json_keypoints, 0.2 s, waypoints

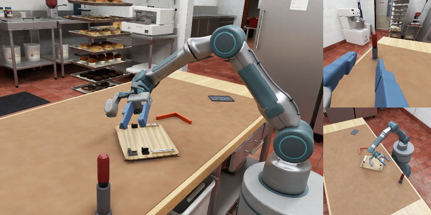R 520 323 183, -38 85 -36, 92 30 -26, 52. Base. Camera -102 1007 609, 53 -77 -36, -81 -59 7
{"arm": {"points": [565.8, 220.5, 226.6, 486.7, 311.6, 192.9, 552.7, 333.4, 173.9]}, "base": [0.0, 0.0, 0.000]}

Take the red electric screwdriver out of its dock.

{"arm": {"points": [531.2, 254.8, 220.9, 455.8, 353.6, 205.3, 523.0, 377.0, 194.5]}}
